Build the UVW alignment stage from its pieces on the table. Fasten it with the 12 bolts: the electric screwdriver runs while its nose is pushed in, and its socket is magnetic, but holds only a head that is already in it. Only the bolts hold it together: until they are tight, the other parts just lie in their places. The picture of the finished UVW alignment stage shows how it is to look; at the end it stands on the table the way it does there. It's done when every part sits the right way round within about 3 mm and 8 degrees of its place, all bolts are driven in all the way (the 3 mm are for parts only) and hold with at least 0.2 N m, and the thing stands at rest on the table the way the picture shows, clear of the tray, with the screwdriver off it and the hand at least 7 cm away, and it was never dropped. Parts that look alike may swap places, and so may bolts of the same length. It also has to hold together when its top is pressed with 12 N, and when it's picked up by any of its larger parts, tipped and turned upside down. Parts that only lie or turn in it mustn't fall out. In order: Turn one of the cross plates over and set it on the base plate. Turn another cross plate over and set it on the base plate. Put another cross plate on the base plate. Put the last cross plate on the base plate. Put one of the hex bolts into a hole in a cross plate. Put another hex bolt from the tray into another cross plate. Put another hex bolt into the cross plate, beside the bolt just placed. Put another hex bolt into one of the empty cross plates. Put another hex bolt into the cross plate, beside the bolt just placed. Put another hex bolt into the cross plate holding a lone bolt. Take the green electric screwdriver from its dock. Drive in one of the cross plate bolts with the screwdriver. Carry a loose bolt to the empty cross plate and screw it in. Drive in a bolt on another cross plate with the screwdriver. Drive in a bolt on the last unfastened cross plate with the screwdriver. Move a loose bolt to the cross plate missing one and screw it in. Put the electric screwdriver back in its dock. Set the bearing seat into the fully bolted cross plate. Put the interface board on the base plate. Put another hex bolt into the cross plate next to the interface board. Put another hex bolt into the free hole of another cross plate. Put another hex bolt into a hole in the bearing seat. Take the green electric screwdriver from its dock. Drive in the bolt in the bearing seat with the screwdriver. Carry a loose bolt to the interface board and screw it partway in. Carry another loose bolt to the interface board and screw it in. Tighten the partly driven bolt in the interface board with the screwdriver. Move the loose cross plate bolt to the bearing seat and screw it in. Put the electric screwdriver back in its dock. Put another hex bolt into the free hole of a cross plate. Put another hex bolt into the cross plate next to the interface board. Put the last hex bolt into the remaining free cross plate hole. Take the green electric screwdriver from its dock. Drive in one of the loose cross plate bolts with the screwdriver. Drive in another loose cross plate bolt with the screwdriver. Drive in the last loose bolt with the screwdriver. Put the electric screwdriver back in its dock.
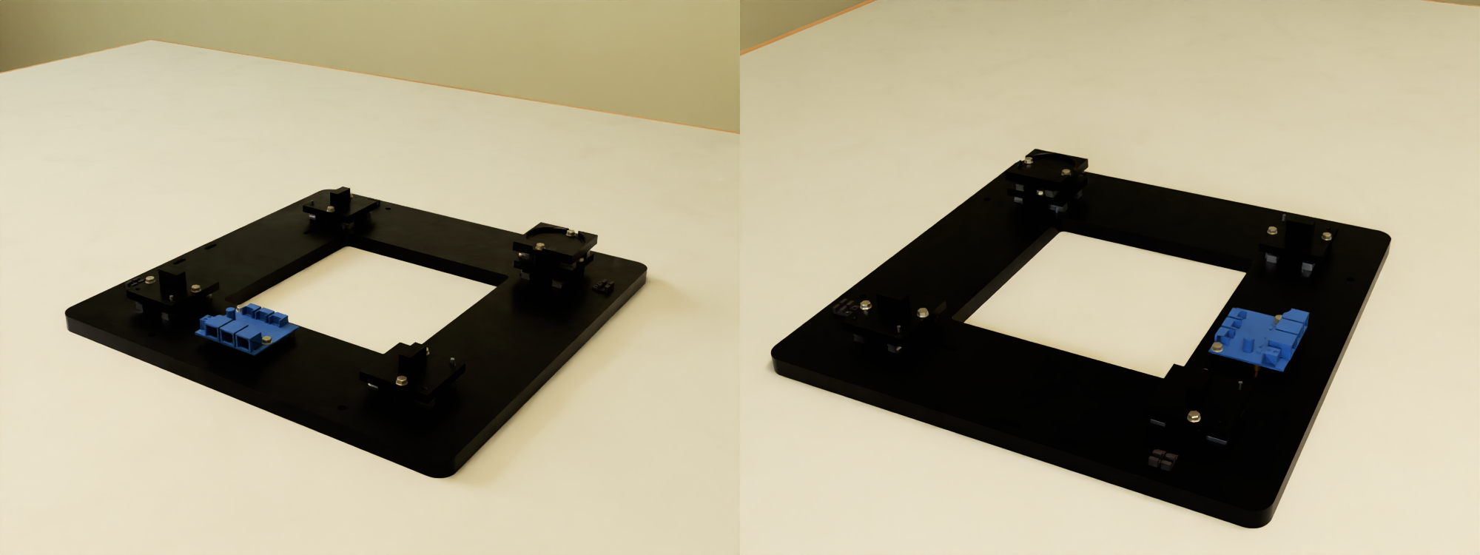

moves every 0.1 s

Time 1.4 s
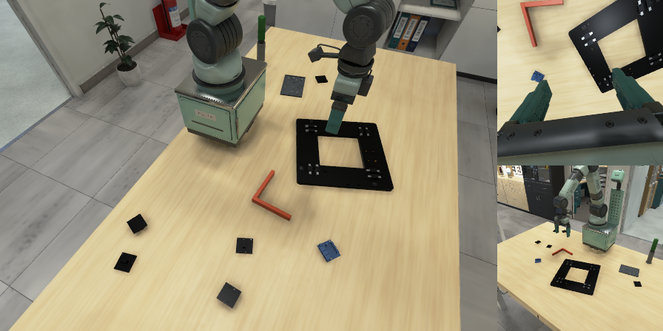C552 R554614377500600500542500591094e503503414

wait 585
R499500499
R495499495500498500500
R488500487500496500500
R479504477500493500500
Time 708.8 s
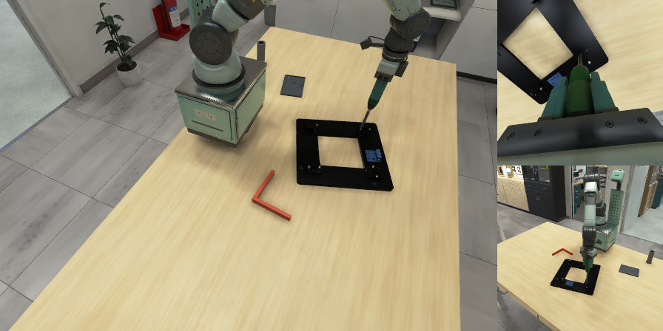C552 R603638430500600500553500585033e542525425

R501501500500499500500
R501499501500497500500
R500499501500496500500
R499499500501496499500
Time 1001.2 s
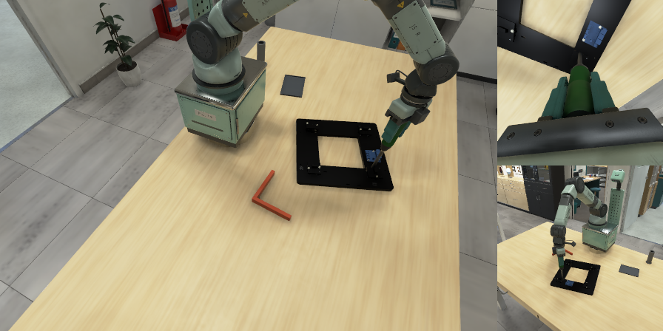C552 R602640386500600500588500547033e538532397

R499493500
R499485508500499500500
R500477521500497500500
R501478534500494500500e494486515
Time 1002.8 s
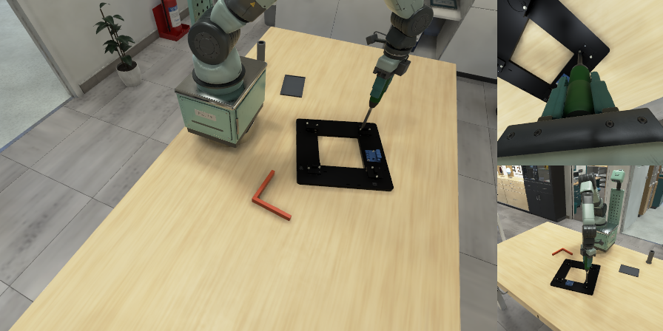C552 R604635429501600499573500569033e541526417

hold
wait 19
R499500502
R498502503e501502497
R498504502
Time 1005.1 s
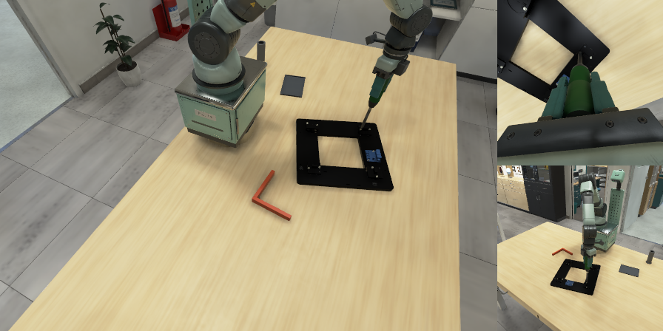C552 R604636430501600499572500569033e541526417

R499505500
R500504500
R501503500
hold
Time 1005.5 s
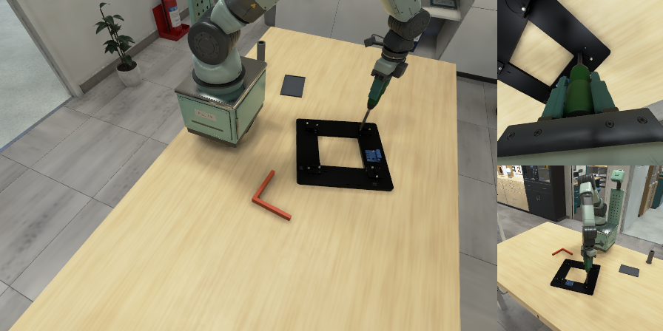C552 R603638430501600499573500569033e542527416

R500501501
hold
hold
R500502500
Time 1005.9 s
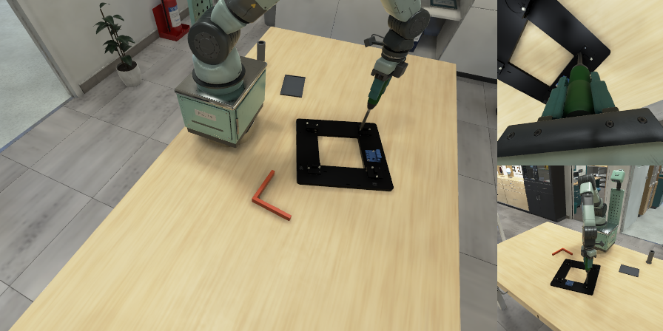C552 R603638430501600499573500569033e542527417

hold
R500504500
R500505500
R500507500
R500507499
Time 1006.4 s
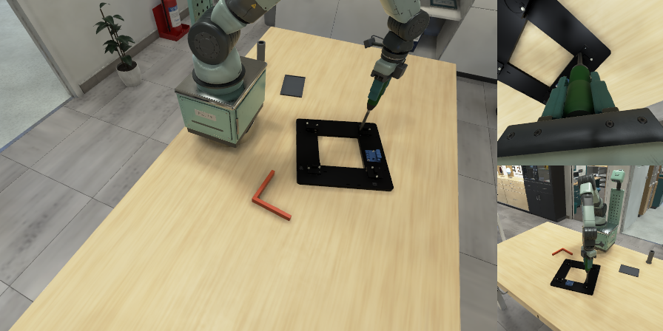C552 R603639430500600499573500569033e543527417

R500505500
hold
hold
hold
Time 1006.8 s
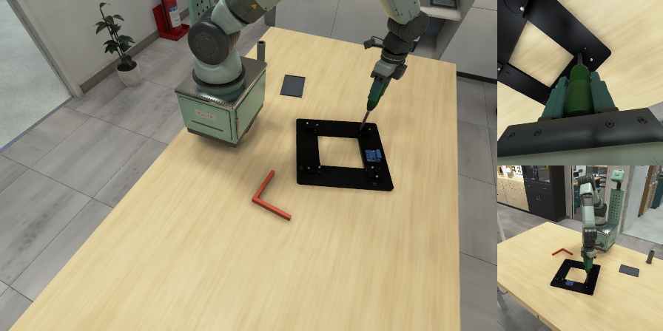C552 R604639430500600499573501569033e543528417

R500504499
hold
R500504500
hold
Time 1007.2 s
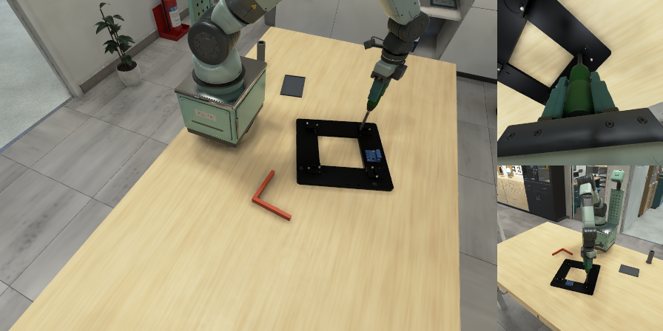C552 R604639430500600499573500569033e543528417

hold
hold
R500504500
hold
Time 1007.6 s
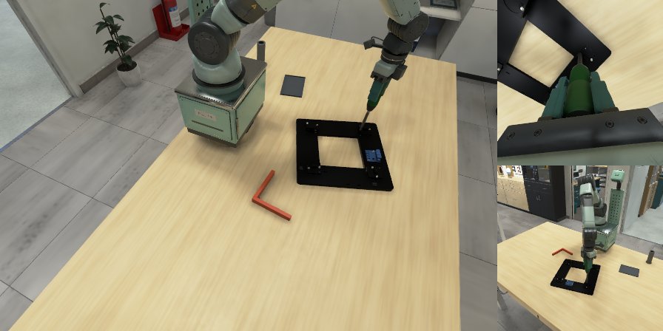C552 R604640430500600499573501569033e543528417

hold
R500504500
hold
R500505500
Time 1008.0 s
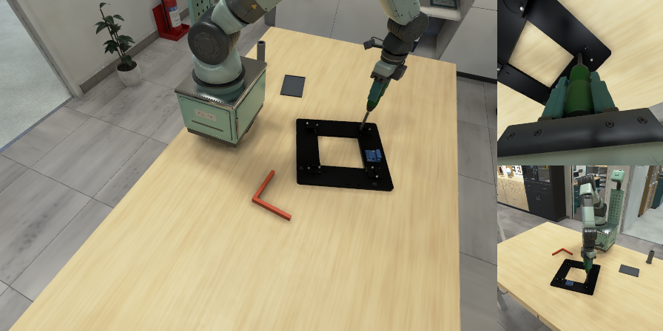C552 R604640430500600499573501569033e543528417

hold
hold
hold
hold
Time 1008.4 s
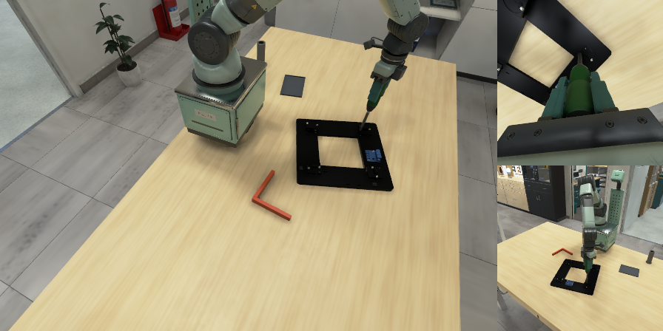C552 R604640430500600499573501569033e543528417

hold
hold
R499505500
hold
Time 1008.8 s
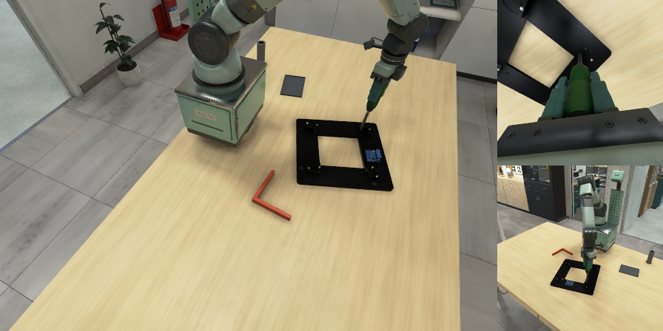C552 R604640430500600499573501569033e543528417

hold
hold
hold
hold
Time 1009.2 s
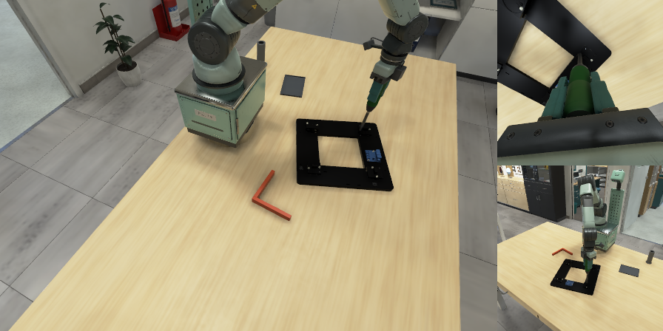C552 R603640430500600499573500569033e543528417

hold
hold
R500504500
hold
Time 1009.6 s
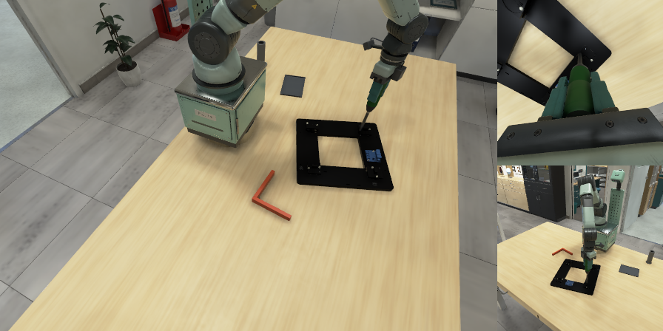C552 R603640430500600499573500569033e543528417

R500504500
hold
hold
hold
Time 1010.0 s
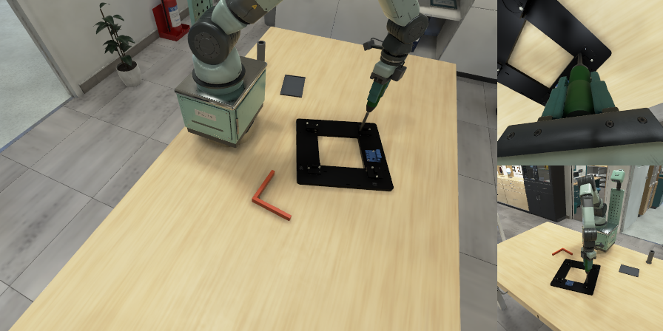C552 R604641430500600499573501569033e543528417

hold
hold
hold
hold
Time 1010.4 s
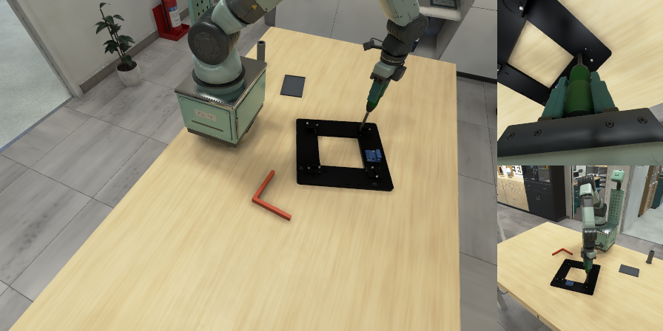C552 R603641430500600499572500569033e543528417

hold
hold
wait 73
R500498500
R499490501
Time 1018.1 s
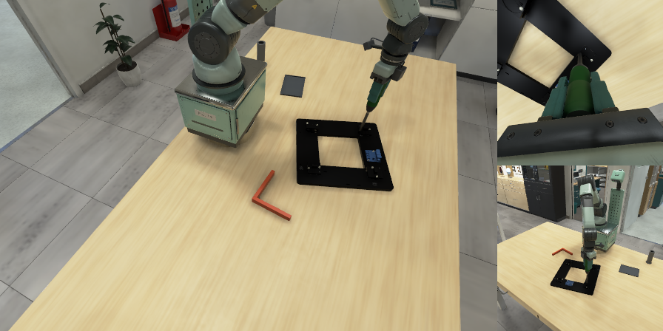C552 R603640430500600499573500569033e543528417

R491483511501497500500
R482477524501494500500
R474478534500492500500
R470481540500490500500
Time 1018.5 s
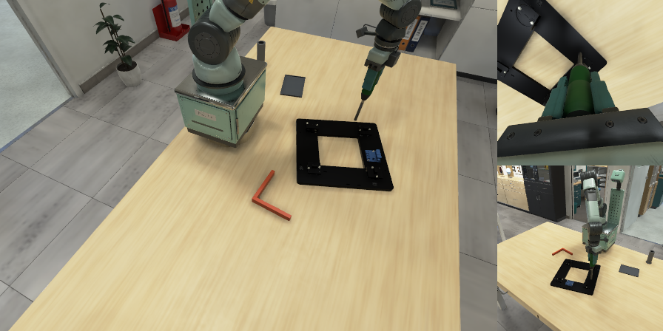C552 R597632439501600500567499574033e537521421

R469485541500490500500
R468486542500490500500
R468487541500490501500
R468487541500489501500
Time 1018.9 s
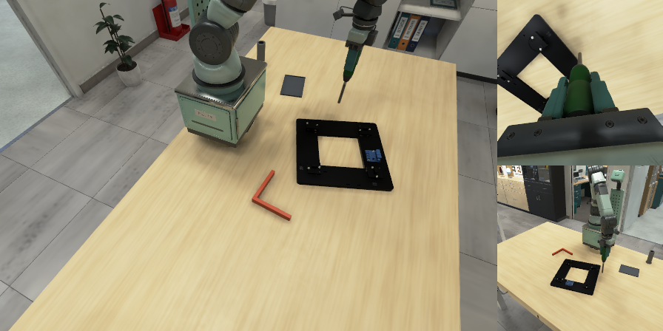C552 R584626457501600500555500583033e529514429

R468488540500489500500
R468488542500490500500
R469489542500490500500e488493514
R468489545500489500500
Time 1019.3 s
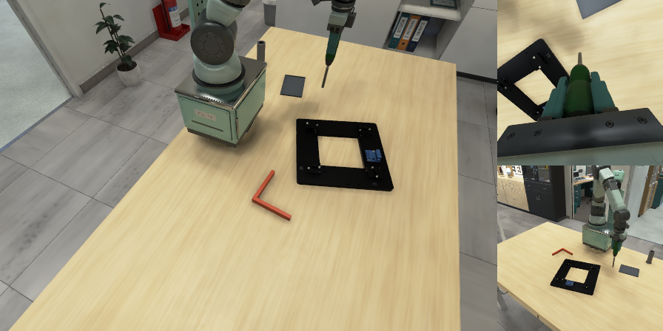C552 R570622475501600500542500591033e522509436

R469490543500489500500
R468490544500490500500
R467489543500490500500
R466489544500489500500
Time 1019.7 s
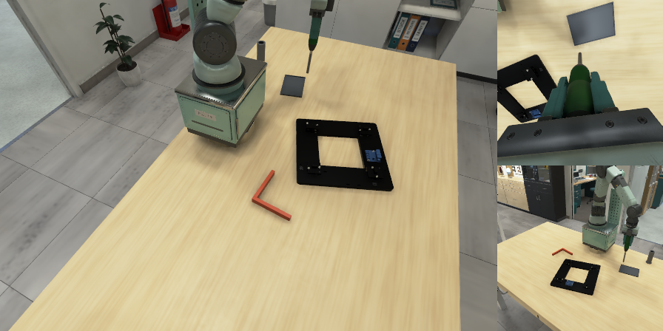C552 R557618494502600499527500596033e518508443

R466490544500489500500
R467491543501490500500
R467491543501490501500
R467491543500489501500
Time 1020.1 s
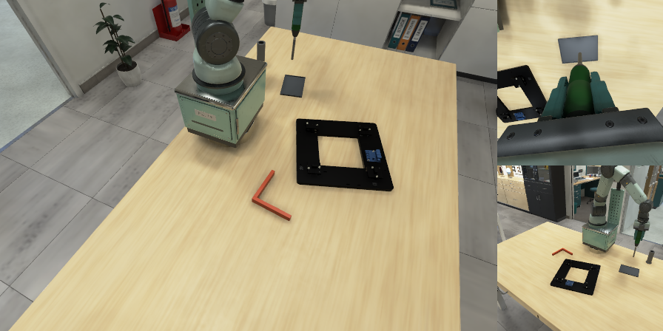C552 R543614512501600500512500599033e516508451

R468491542500489500500
R468491542501490500500e502507521
R468492542501490500500
R467492544500489500500
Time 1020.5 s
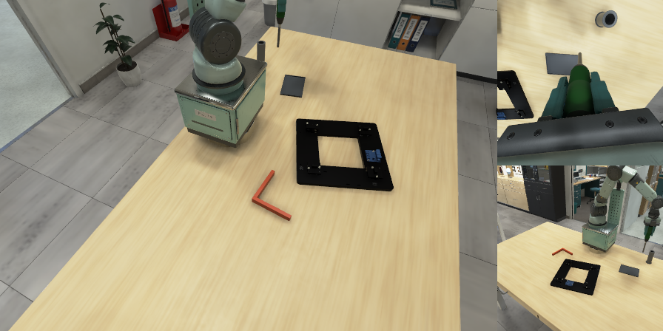C552 R529610531501600500496500600033e516511461

R468494544500489500500
R467497543500489500500
R473510535501492500500
R482526524501494500500
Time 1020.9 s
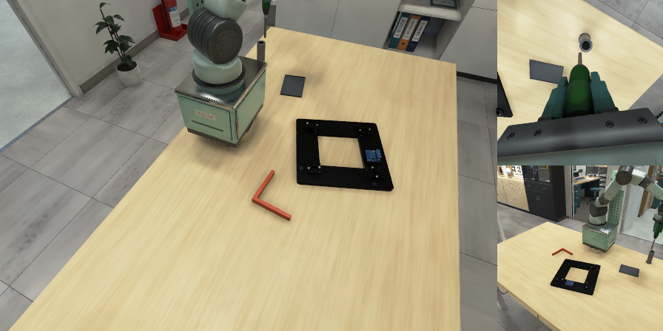C552 R517610548502600500482500598033e516517474

R491541512
R497548505e511521521
R500549501
R499543499
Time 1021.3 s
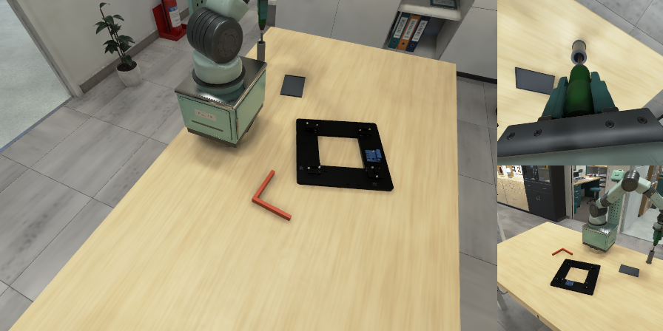C552 R514630552501600501479500598033e520526484

R499535499
R499527499
R500518499
R501510499
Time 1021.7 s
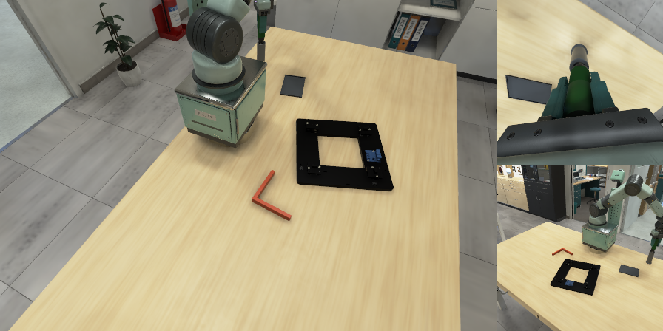C552 R514642551501600501479500598033e521531489

R500505499
R500503500
R500501500
hold
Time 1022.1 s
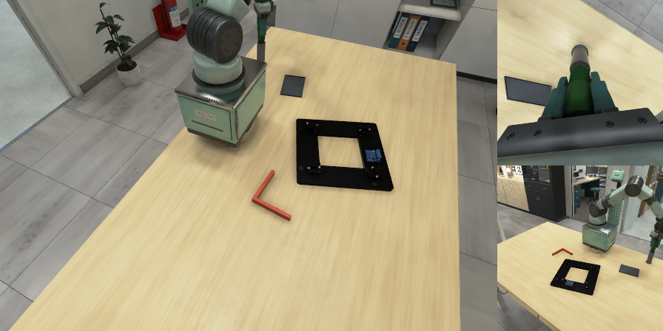C552 R514644551501600500479500598033e522532490

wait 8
R500501500500500500529
hold
hold
R500501500
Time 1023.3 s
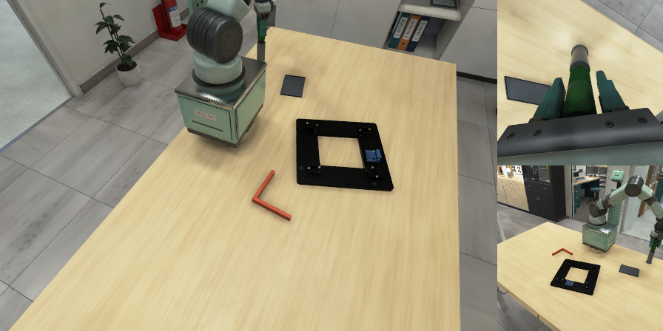C552 R514645551501600500479500598056e522532490

hold
hold
hold
R500495500
R500488500
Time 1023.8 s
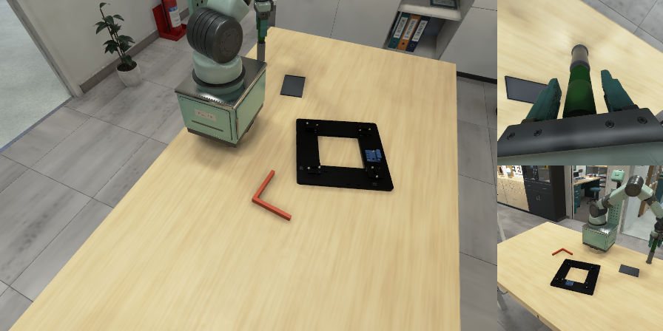C552 R514643551501600500479500598062e521532490

R500478500
R500470500
R500464500
R500463500e497485484
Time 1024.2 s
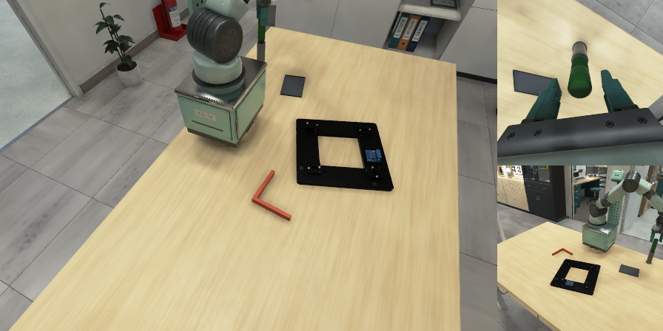C552 R514630551501600501479500598062e520526485

R499469500
R500477500
R500487500
R500495500
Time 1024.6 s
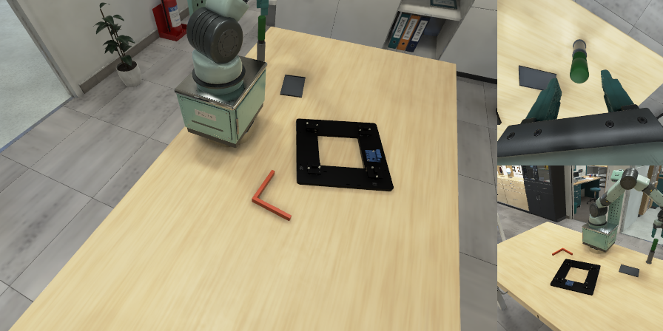C552 R514622551501600501479500598062e518522481

hold
hold
hold
hold
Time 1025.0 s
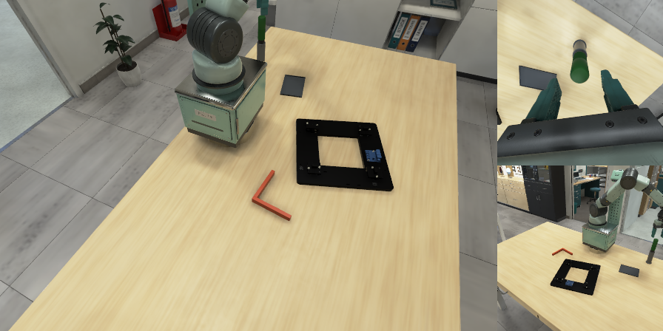C552 R514622551501600500479500598062e518522480

hold
hold
hold
hold
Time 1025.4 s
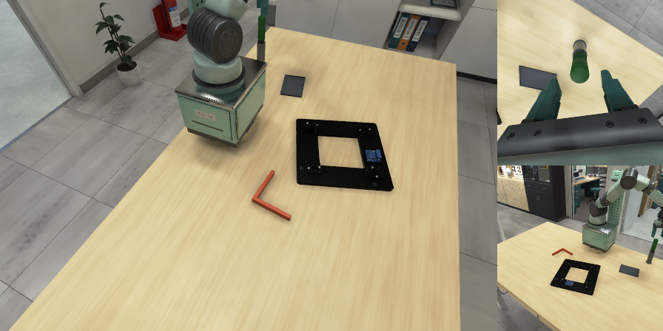C552 R514622551501600500479500598062e518522480

done
